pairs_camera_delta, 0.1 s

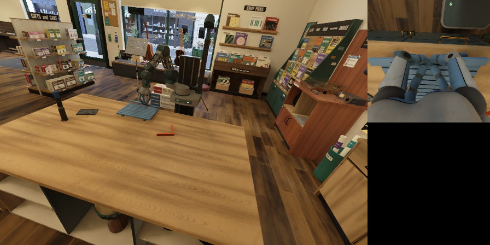R -381 -198 1502, -16 84 51, 53 51 -68, 21, tips 0 -19 157, 19 0 157, 0 20 157, -20 0 158. Base. Camera 695, 10 -85 -51

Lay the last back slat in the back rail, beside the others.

position x=-2 y=+4 z=+1 rotation rx=+0.1 ry=-0.1 rz=+0.0 grip=-15 thumb thumb_x=+0 thumb_y=+21 thumb_z=-12 index index_x=-31 index_y=+0 index_z=-19 middle middle_x=+0 middle_y=-31 middle_z=-19 ring ring_x=+32 ring_y=+0 ring_z=-20 | base forward=+0 left=+0 turn_left=+0.0
